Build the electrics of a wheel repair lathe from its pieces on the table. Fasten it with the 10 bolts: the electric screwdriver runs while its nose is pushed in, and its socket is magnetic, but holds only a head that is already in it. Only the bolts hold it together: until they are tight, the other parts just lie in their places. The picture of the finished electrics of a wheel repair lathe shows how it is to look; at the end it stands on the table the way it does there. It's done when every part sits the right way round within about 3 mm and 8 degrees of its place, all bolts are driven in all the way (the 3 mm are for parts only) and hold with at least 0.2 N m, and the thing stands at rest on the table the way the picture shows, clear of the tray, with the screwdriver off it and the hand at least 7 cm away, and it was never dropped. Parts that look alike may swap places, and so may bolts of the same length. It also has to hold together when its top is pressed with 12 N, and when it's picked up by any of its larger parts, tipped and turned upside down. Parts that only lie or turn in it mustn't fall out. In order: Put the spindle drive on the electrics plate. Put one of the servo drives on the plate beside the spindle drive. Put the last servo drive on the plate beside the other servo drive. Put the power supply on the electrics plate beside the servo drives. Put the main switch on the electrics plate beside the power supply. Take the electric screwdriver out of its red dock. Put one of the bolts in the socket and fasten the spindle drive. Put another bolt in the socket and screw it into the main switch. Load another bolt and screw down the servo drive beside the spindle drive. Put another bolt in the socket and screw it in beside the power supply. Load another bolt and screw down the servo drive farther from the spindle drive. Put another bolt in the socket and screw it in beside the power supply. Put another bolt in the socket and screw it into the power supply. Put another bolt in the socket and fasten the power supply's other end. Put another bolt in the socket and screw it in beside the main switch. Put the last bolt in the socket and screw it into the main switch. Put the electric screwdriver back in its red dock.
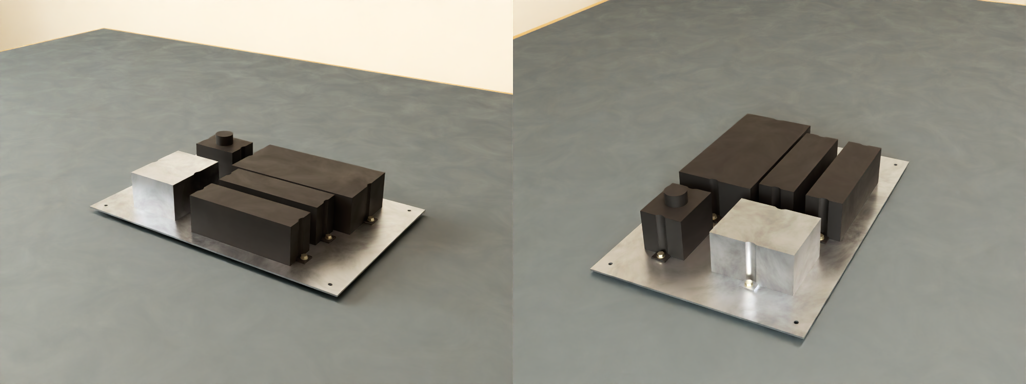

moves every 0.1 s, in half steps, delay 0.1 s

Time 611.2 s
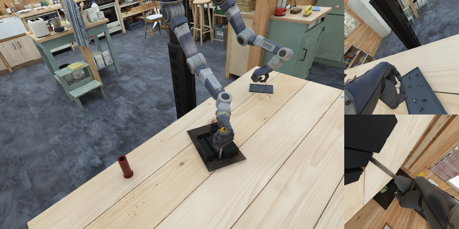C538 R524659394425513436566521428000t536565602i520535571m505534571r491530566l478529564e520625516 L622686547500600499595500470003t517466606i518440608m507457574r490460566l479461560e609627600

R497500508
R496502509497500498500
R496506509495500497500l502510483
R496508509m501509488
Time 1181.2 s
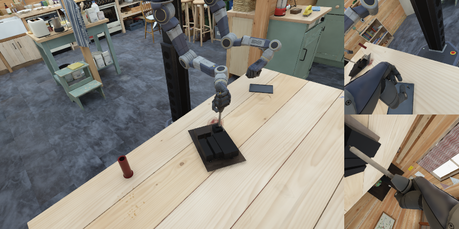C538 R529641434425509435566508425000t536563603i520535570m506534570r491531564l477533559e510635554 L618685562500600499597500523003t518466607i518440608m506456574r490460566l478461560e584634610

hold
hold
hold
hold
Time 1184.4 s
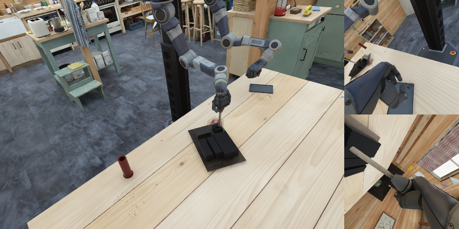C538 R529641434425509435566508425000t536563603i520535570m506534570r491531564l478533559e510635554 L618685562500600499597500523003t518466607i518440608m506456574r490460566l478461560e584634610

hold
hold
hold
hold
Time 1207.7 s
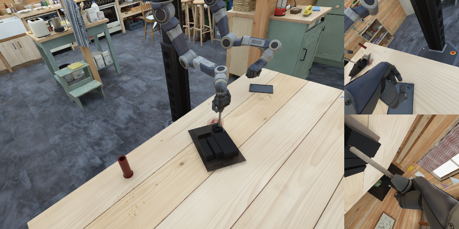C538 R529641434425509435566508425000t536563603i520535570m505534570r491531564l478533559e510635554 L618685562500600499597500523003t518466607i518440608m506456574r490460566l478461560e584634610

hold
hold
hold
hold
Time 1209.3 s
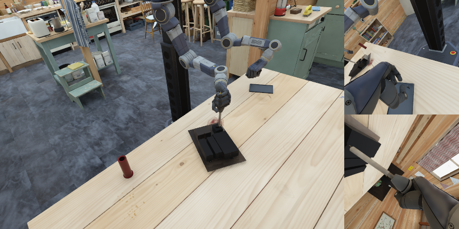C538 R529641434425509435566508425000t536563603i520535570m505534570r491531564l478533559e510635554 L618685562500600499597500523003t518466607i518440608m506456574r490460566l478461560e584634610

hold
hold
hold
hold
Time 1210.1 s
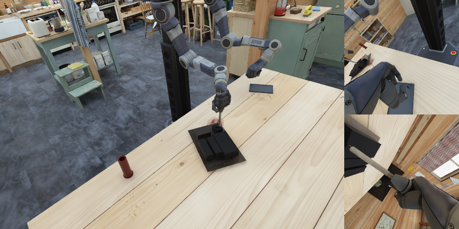C538 R529641434426511434567507426000t536563603i520535570m505534570r491531564l478533559e511634554 L617685562499600497597502525003t518466607i518440608m506456574r490460566l478461560e583634610

R507506493514496468500 L472482489475486517500
R507508493516494465500 L468482486474484519500
R507508493514494464500 L470482483472484517500
R507510490514494464500 L469482482472484517500
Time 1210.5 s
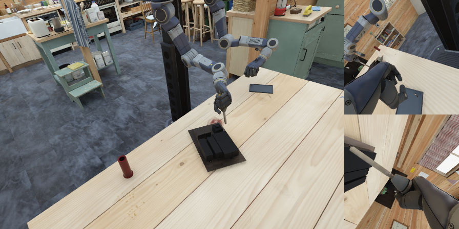C538 R532644432433534434570498428000t536563603i520535570m505534570r491531564l478533559e514633554 L611681558488597478592519534003t518466607i518440608m506456574r490460566l478461560e578637614

R505510489514496464500l501509495 L466480483471484519500
R507510490514496464500r500509484 L466482483471482519500
R505510492514494464500 L469482482472482517500
R504512491516494465500 L469482482472484517500
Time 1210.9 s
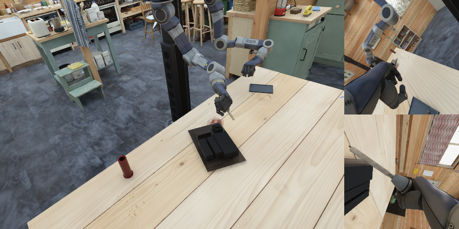C538 R534648429448557437570487430000t536563603i520535570m505534570r491531564l478533559e516632552 L603677552480588456584539539003t518466607i518440608m506456574r490460566l478461560e571639618

R504514491516494465500 L468482484472484517500
R505512492515494462500 L469484482472482517500
R505512492515494462500 L469484482471482519500
R505512492514494464500 L466484483471484519500
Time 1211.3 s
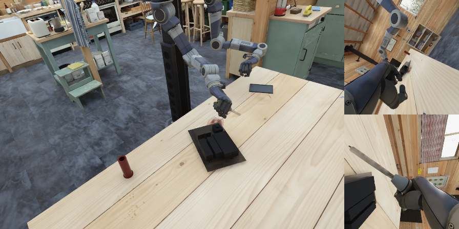C538 R536652427468575442568476431000t536563603i520535570m505534570r491531564l478533559e515632547 L597672547476573436572557539003t518466607i518440608m506456574r490460566l478461560e564640624

R504512493514494464500 L467484481472484517500
R505512496514494464500 L467484481472482517500
R504512498516494465500 L464484481472482517500
R506510499516494465500 L463482483470484516500
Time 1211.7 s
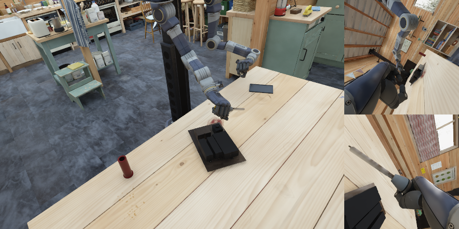C538 R538656426492586450564466431000t536563603i520535570m505534570r491531564l478533559e512632543 L590668542476555420558574533003t518466607i518440608m506456574r490460566l478461560e558640630

R504510501515494462500e495496482 L464482481469484518500
R505510503515496462500 L467486481472484517500
R506512506514496464500 L472488484478486515500
R506512509514494464500 L479490489482490512500
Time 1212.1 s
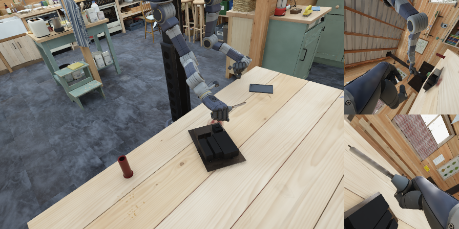C538 R540659426517590460556457429000t536563603i520535570m505534570r491531564l478533559e510632540 L582664537481534408544587523003t518466607i518440608m506456574r490460566l478461560e555640636

R505514510516494465500 L484492492486492507500
R508514513514492471500 L489494495490494505500
R512516518515488484500 L491496499493496503500
R517520525517484497500 L494496501496498502500
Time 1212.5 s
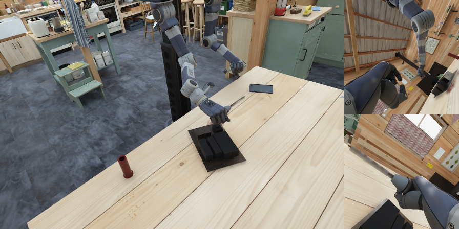C538 R543663428540587471550453427000t536563603i520535570m505534570r491531564l478533559e508631537 L579663535485524404538591517003t518466607i518440608m506456574r490460566l478461560e555640637

R522520536517478511500
R524522544516474520500 L499498502499500502500
R525520550515472522500
R525520557517472521500
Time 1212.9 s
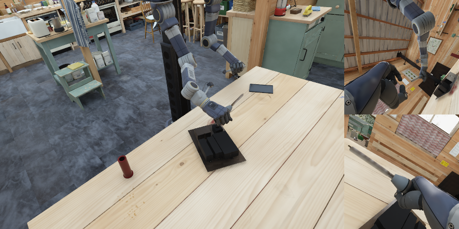C538 R547668437535593488565467432000t536563603i520535570m505534570r491531564l478533559e508631535 L579662535485523404537592516003t518466607i518440608m506456574r490460566l478461560e555640637

R527518565517472521500
R528518571516472520500
R527520572516472520500
R527522572517474521500i502508487
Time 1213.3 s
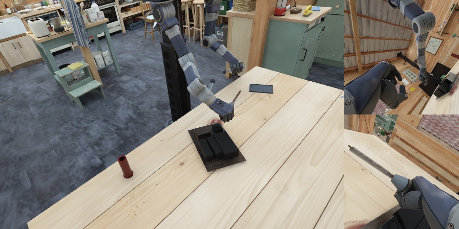C538 R553674451521598506582486445000t536563603i520535570m505534570r491531564l478533559e509631536 L579662535485523404537592516003t518466607i518440608m506456574r490460566l478461560e555640637

R527522575516474523500e514498507
R527520575515472522500
R527520575516472520500
R526522577517472521500
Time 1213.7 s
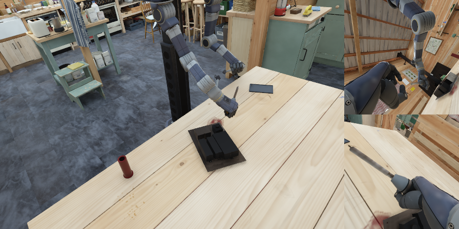C538 R558679468502598520593506463000t536563603i520535570m505534570r491531564l478533559e511631538 L579662535485523404537592516003t518466607i518440608m506456574r490460566l478461560e555640637

R526522577517472521500
R525518571514476519500
R523516560513480516500i501508487
R517514547511482512500
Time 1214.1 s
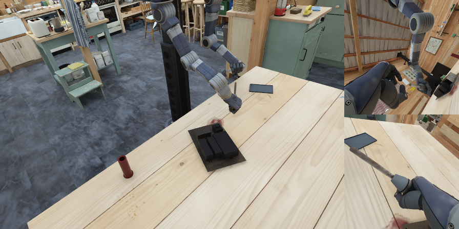C538 R563684484482594529596524483000t536563603i520535570m505534570r491531564l478533559e513630539 L579662535485523404537592516003t518466607i518440608m506456574r490460566l478461560e555640637

R513510535507486507500
R510506525506492506500
R506502516504496505500
R502500511502496501500
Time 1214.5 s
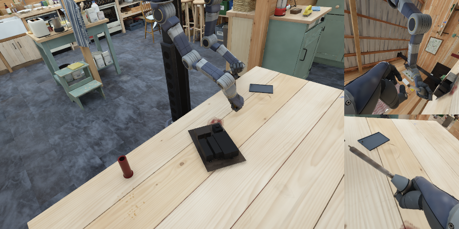C538 R566687491473591533595531493000t536563603i520535570m505534570r491531564l478533559e515629539 L579662535485523404537592516003t518466607i518440608m506456574r490460566l478461560e555640637

R499500509
R498500506
R501498503500500500500
hold
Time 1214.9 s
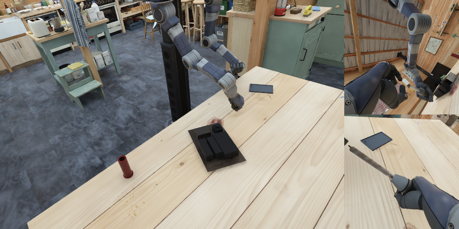C538 R566687492472590533595531494000t536563603i520535570m505534570r491531564l478533559e515629539 L579662535485523404537592516003t518466607i518440608m506456574r490460566l478461560e555640637

hold
hold
hold
hold
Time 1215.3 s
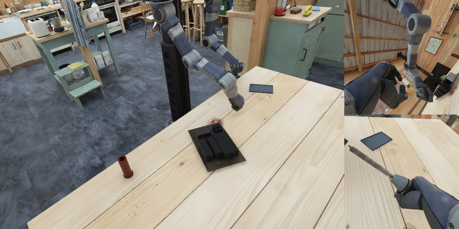C538 R566687492472590533595532495000t536563603i520535570m505534570r491531564l478533559e515629539 L579662535485523404537592516003t518466607i518440608m506456574r490460566l478461560e555640637

hold
hold
hold
hold
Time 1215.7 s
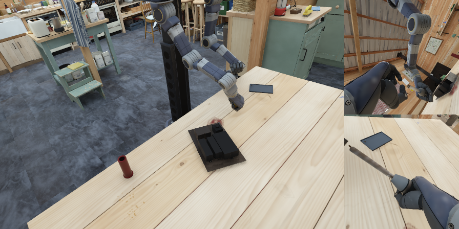C538 R566687492472590533595532494000t536563603i520535570m505534570r491531564l478533559e515629539 L579662535485523404537592516003t518466607i518440608m506456574r490460566l478461560e555640637

Rl501508494
hold
hold
Rr500509484
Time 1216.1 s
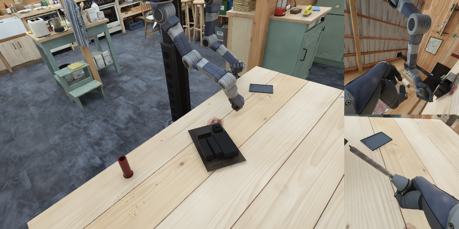C538 R566687492472590533595532494000t536563603i520535570m505534570r491531564l477533558e515629539 L579662535485523404537592516003t518466607i518440608m506456574r490460566l478461560e555640637

hold
Rl501509495
hold
hold
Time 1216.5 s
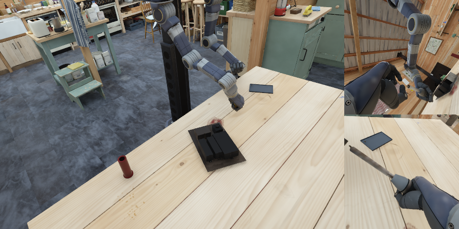C538 R566687492472590533595532494000t536563603i520535570m505534570r491531564l477533558e515629539 L579662535485523404537592516003t518466607i518440608m506456574r490460566l478461560e555640637

hold
hold
hold
hold
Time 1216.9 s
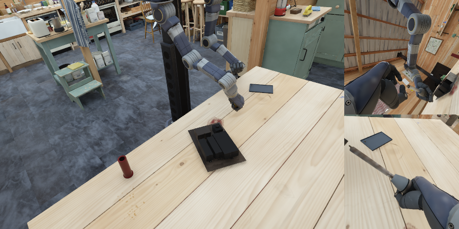C538 R566687492472590533595532494000t536563603i520535570m505534570r491531564l477533558e515629539 L579662535485523404537592516003t518466607i518440608m506456574r490460566l478461560e555640637

Rl501509496
hold
hold
hold
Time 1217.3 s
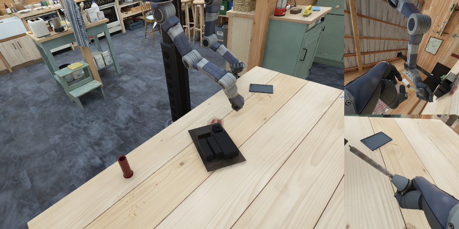C538 R566687492472590533595532494000t536563603i520535570m505534570r491531564l477533559e515629539 L579662535485523404537592516003t518466607i518440608m506456574r490460566l478461560e555640637

hold
hold
hold
hold
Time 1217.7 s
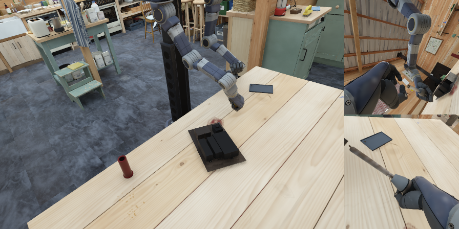C538 R566687492472590533595532494000t536563603i520535570m505534570r491531564l477533559e515629539 L579662535485523404537592516003t518466607i518440608m506456574r490460566l478461560e555640637

hold
Ri501509487
hold
hold
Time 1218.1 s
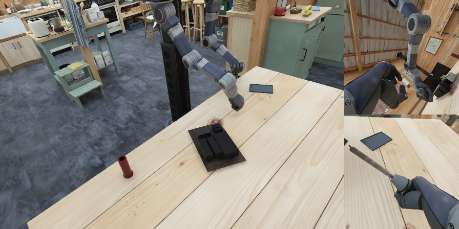C538 R566687492472590533595532494000t536563603i520536570m505534570r491531564l477533559e515629539 L579662535485523404537592516003t518466607i518440608m506456574r490460566l478461560e555640637

hold
hold
Rm501510491
hold
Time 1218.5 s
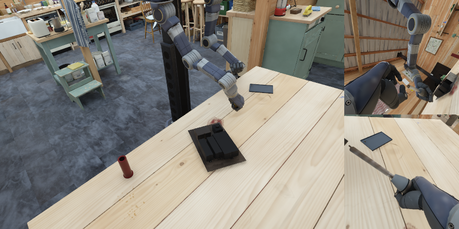C538 R566687492472590533595532494000t536563603i520536570m505534570r491531564l477533559e515629539 L579662535485523404537592516003t518466607i518440608m506456574r490460566l478461560e555640637

hold
Rm500510491
hold
hold
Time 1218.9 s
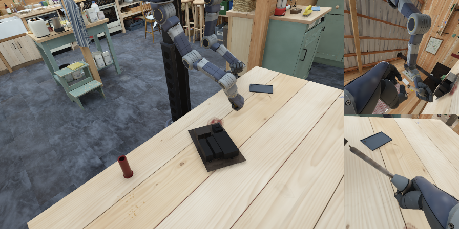C538 R566687492472590533595532494000t536563603i520536570m506534570r491531564l477533559e515629539 L579662535485523404537592516003t518466607i518440608m506456574r490460566l478461560e555640637

hold
hold
hold
hold
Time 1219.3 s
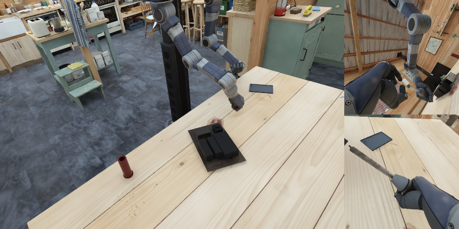C538 R566687492472590533595532494000t536563603i520536570m506534570r491531564l477533559e515629539 L579662535485523404537592516003t518466607i518440608m506456574r490460566l478461560e555640637

Rm499510491
hold
Rr500509485
hold
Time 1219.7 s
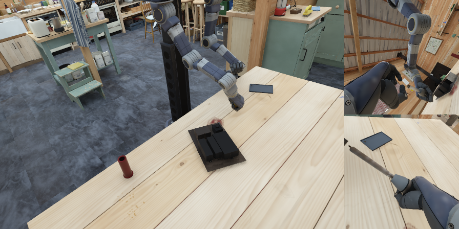C538 R566687492472590533595532494000t536563603i520536570m505534570r491531564l477533559e515629539 L579662535485523404537592516003t518466607i518440608m506456574r490460566l478461560e555640637

hold
Rl502509495
hold
hold
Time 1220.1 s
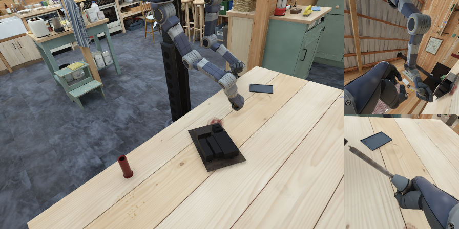C538 R566687492472590533595532494000t536563603i520536570m505534570r491531564l478533559e515629539 L579662535485523404537592516003t518466607i518440608m506456574r490460566l478461560e555640637

hold
Rm500510490
Rl501509495
hold
hold
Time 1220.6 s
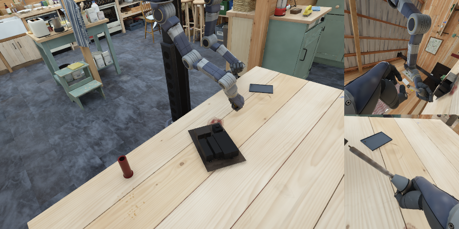C538 R566687492472590533595532494000t536563603i520536570m505534570r491531564l478533559e515629539 L579662535485523404537592516003t518466607i518440608m506456574r490460566l478461560e555640637

hold
hold
hold
Ri501508487r499509484
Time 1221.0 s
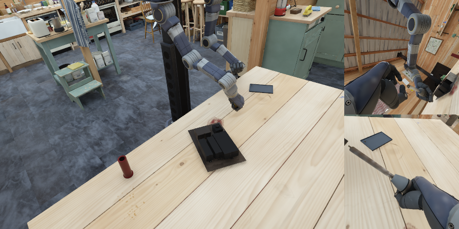C538 R566687492472590533595532494000t536563603i520536570m505534570r491531564l478533559e515629539 L579662535485523404537592516003t518466607i518440608m506456574r490460566l478461560e555640637

hold
hold
hold
hold
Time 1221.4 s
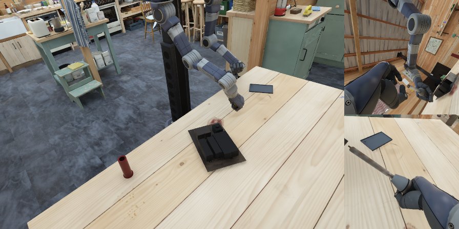C538 R566687492472590533595532494000t536563603i520536570m505534570r491531564l478533559e515629539 L579662535485523404537592516003t518466607i518440608m506456574r490460566l478461560e555640637

Rm501510490r500509484
hold
hold
hold
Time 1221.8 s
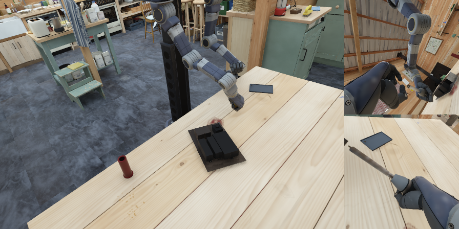C538 R566687492472590533595532494000t536563603i520536570m506534570r491531564l478533559e515629539 L579662535485523404537592516003t518466607i518440608m506456574r490460566l478461560e555640637

hold
Rm500510490
hold
hold
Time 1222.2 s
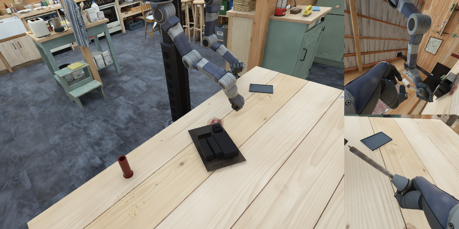C538 R566687492472590533595532494000t536563603i520536570m506534570r491531564l478533559e515629539 L579662535485523404537592516003t518466607i518440608m506456574r490460566l478461560e555640637

Rl500509496
hold
Rm499510490
hold
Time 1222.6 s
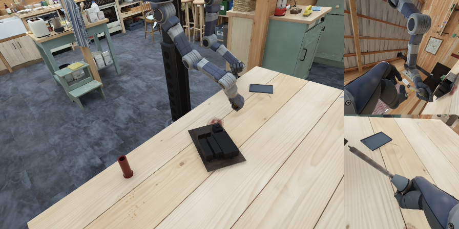C538 R566687492472590533595532494000t536563603i520535570m506534570r491531564l477533559e515629539 L579662535485523404537592516003t518466607i518440608m506456574r490460566l478461560e555640637

hold
hold
hold
hold
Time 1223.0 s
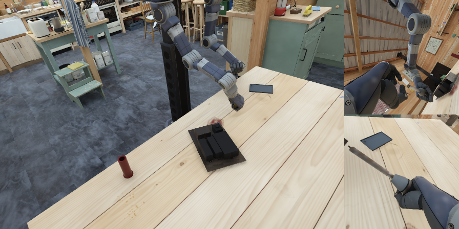C538 R566687492472590533595532494000t536563603i520535570m505534570r491531564l477533559e515629539 L579662535485523404537592516003t518466607i518440608m506456574r490460566l478461560e555640637

Rl501509495
hold
Rm500510491
hold
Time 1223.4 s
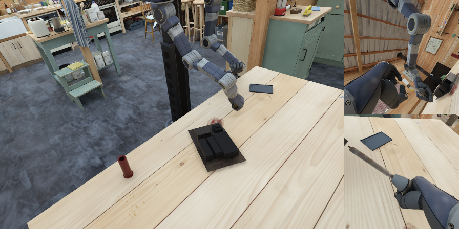C538 R566687492472590533595532494000t536563603i520535570m505534570r491531564l477533559e515629539 L579662535485523404537592516003t518466607i518440608m506456574r490460566l478461560e555640637

hold
hold
hold
Ri502508487
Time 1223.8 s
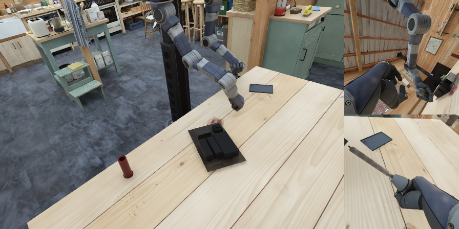C538 R566687492472590533595532494000t536563603i520535570m505534570r491531564l477533559e515629539 L579662535485523404537592516003t518466607i518440608m506456574r490460566l478461560e555640637

Rm501510490l502509495
hold
hold
hold
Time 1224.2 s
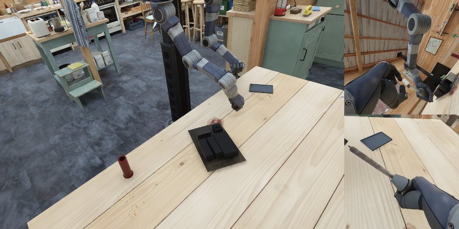C538 R566687492472590533595532494000t536563603i520536570m506534570r491531564l478533559e515629539 L579662535485523404537592516003t518466607i518440608m506456574r490460566l478461560e555640637

hold
Ri501508487
Rm500510490
hold
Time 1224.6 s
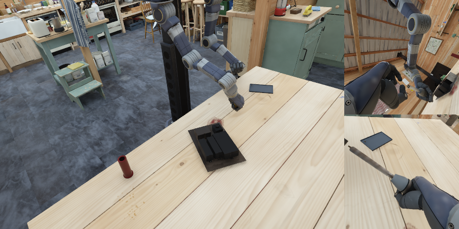C538 R566687492472590533595532494000t536563603i520536570m506534570r491531564l478533559e515629539 L579662535485523404537592516003t518466607i518440608m506456574r490460566l478461560e555640637

hold
Rm499510490
hold
hold
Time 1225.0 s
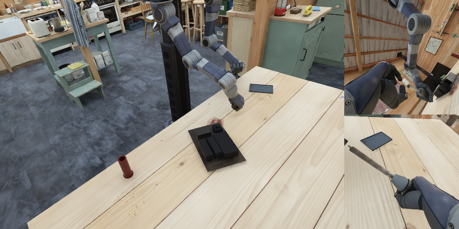C538 R566687492472590533595532494000t536563603i520536570m505534570r491531564l478533559e515629539 L579662535485523404537592516003t518466607i518440608m506456574r490460566l478461560e555640637

hold
hold
hold
hold
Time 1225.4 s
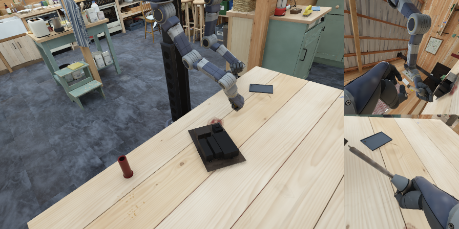C538 R566687492472590533595532494000t536563603i520536570m505534570r491531564l478533559e515629539 L579662535485523404537592516003t518466607i518440608m506456574r490460566l478461560e555640637

hold
Rl501508495
hold
hold
